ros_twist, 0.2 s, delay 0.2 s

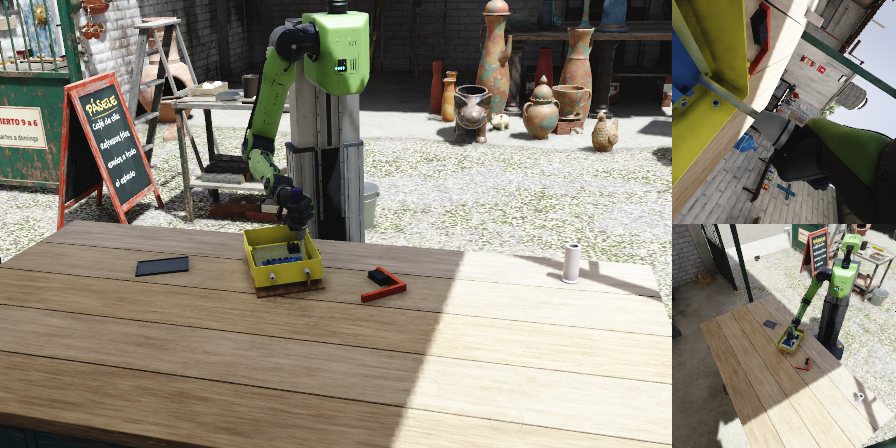R 586 -330 952, 79 -60 -8, 61 80 3, 0, tips 37 65 102, 20 34 73, 6 33 71, -9 29 64. Base. Camera 2180 -750 1590, -88 30 -37, 33 94 -3

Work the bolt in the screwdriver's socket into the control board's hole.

twist: {linear: {x: 0.017, y: 0.023, z: 0.010}, angular: {x: -0.14, y: 0.11, z: -0.08}}
gripper: {position: 0.000}
thumb: {thumb_x: 0.000, thumb_y: 0.000, thumb_z: 0.000}
index: {index_x: 0.000, index_y: 0.000, index_z: 0.000}
middle: {middle_x: 0.000, middle_y: 0.000, middle_z: 0.000}
ring: {ring_x: 0.000, ring_y: 0.000, ring_z: 0.000}
cmd_vel: {linear: {x: 0.000, y: 0.000}, angular: {z: 0.00}}
